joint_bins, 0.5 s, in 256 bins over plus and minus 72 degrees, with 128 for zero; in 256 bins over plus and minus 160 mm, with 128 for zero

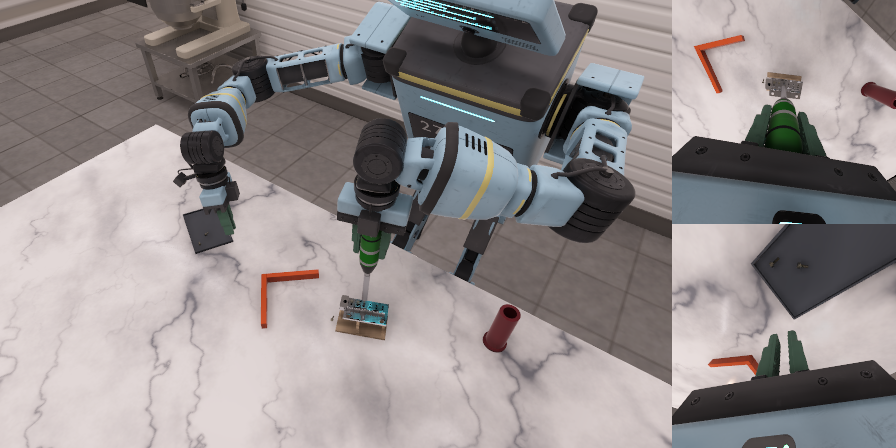R joints 95 60 -68 90 88 -79 -101, 553 -357 60, 8 25 -97, -79 -58 -21, 12. L joints 127 12 -82 77 -85 101 -96, 548 26 237, -1 -1 -100, -31 95 -1, 35. Torso joints 366. Base. Camera 990 261 798, -58 -40 -71, -58 81 1

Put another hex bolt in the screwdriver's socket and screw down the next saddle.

132 125 124 116 117 117 57 29 128 128 128 128 128 128 128 0 128 128 128 128
